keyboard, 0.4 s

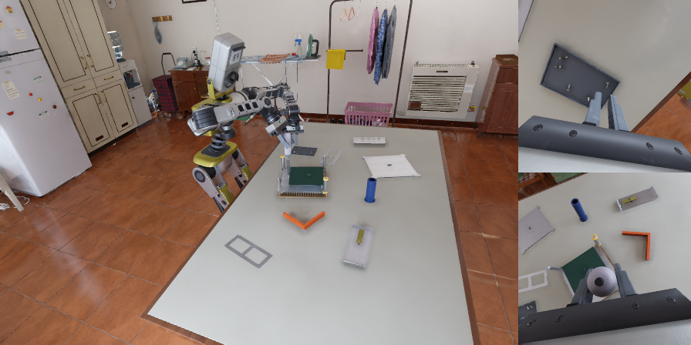R 80 600 1218, 49 82 -29, -51 0 -86, 35. L 141 811 1652, 0 100 0, -100 0 6, 14. Base. Camera 873, -5 52 85, 100 9 0

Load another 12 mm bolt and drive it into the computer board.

R> d1 f7 s4 x20 L> x4
